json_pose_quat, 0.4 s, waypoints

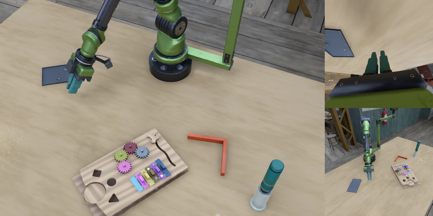R 311 -243 72, 38 -33 -87, 60 80 -4, 12. Camera 936 397 993, -57 -26 -78, -42 91 0
{"arm": {"position": [0.311, -0.243, 0.072], "rotation": [0.240, 0.302, 0.917, -0.099], "gripper": 0.012}}

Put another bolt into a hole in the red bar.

{"arm": {"position": [0.259, -0.322, 0.072], "rotation": [0.255, 0.529, 0.781, -0.211]}}
